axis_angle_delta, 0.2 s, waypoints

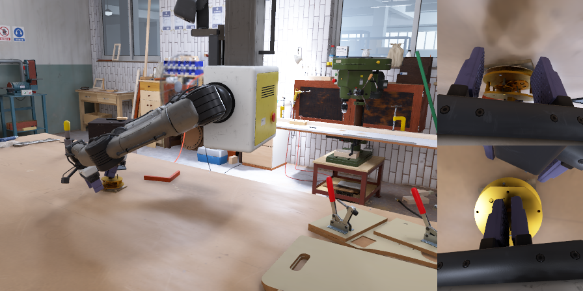R 593 13 68, 1 43 -90, 100 5 4, 8. L 615 81 33, -18 -32 -93, 87 -48 0, 60. Base. Camera -452 1280 557, 38 -90 -22, -92 -39 1

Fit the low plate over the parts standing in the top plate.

right position: 0.0 0.0 -0.1; gripper: 0.0
left position: 0.0 0.0 0.0
